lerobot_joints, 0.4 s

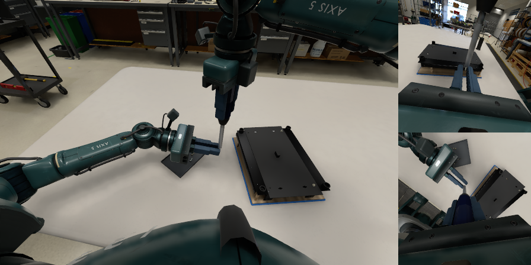R joints 107 13 -85 91 -73 98 19, 414 8 1014, -1 -1 -100, 87 -50 0, 29. L joints 39 47 -59 106 -47 38 -80, 415 19 870, 5 -99 -15, -100 -6 1, 10. Torso joints 309. Base. Head 10 45. Camera 110 14 1240, 70 12 -71, 17 -98 0
{"right_j1.pos": 106.6, "right_j2.pos": 12.8, "right_j3.pos": -85.1, "right_j4.pos": 90.7, "right_j5.pos": -73.2, "right_j6.pos": 98.4, "right_j7.pos": 19.5, "right_grip.pos": 26, "left_j1.pos": 38.9, "left_j2.pos": 47.0, "left_j3.pos": -59.3, "left_j4.pos": 106.2, "left_j5.pos": -46.7, "left_j6.pos": 37.6, "left_j7.pos": -79.8, "left_grip.pos": 9, "t1.pos": 309.3, "forward.pos": 0.0, "left.pos": 0.0, "turn_left.pos": 0.0, "pan.pos": 10.0, "tilt.pos": 45.0}

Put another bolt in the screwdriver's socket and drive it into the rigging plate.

{"right_j1.pos": 106.6, "right_j2.pos": 12.7, "right_j3.pos": -85.0, "right_j4.pos": 90.6, "right_j5.pos": -73.2, "right_j6.pos": 98.5, "right_j7.pos": 19.5, "right_grip.pos": 0, "left_j1.pos": 38.2, "left_j2.pos": 48.2, "left_j3.pos": -58.2, "left_j4.pos": 106.4, "left_j5.pos": -45.7, "left_j6.pos": 38.7, "left_j7.pos": -80.5, "left_grip.pos": 9, "t1.pos": 309.4, "forward.pos": 0.0, "left.pos": 0.0, "turn_left.pos": 0.0, "pan.pos": 10.0, "tilt.pos": 45.0}
